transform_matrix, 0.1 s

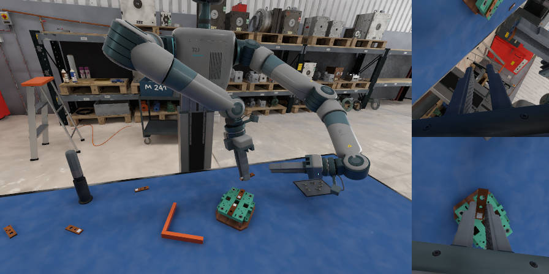R 573 41 127, 18 24 -96, 98 6 19, 16. L 551 176 124, -60 -72 -34, 32 -61 72, 23. Base. Camera 1069 -253 551, -86 24 -44, 25 97 4
right matrix: -0.102 0.979 0.176 0.573 0.970 0.059 0.235 0.041 0.220 0.195 -0.956 0.127; gripper: 0.016
left matrix: 0.733 0.320 -0.600 0.551 -0.324 -0.611 -0.722 0.176 -0.598 0.724 -0.344 0.124; gripper: 0.023
base: 0.000 0.000 0.000

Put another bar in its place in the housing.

right matrix: -0.460 0.885 0.079 0.569 0.886 0.450 0.112 0.016 0.064 0.122 -0.991 0.108; gripper: 0.009
left matrix: 0.733 0.321 -0.600 0.551 -0.323 -0.611 -0.722 0.176 -0.598 0.723 -0.344 0.124
